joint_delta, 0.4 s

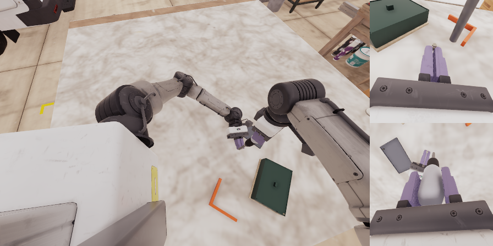R joints 107 -13 -102 78 103 -90 -29, 445 163 1061, 9 -20 -98, -89 -46 1, 34. L joints 34 49 -60 87 -33 57 -105, 466 178 835, -2 -99 -14, -100 2 0, 2. Torso joints 329. Base. Camera 167 60 1456, 5 42 -91, 99 -12 0

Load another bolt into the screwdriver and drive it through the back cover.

R500501502499502500499479 L505497492501500493499501 B500500500
